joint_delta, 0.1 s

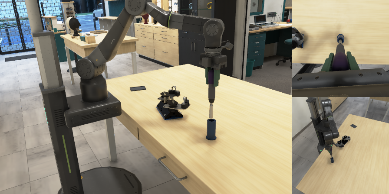R joints 48 52 48 0 80 -55, 447 -533 270, 0 0 -100, 11 -99 0, 35. Torso joints 480. Base. Camera -254 -1373 619, 39 85 -35, 90 -44 -7

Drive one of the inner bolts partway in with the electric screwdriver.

R486460529500511513490
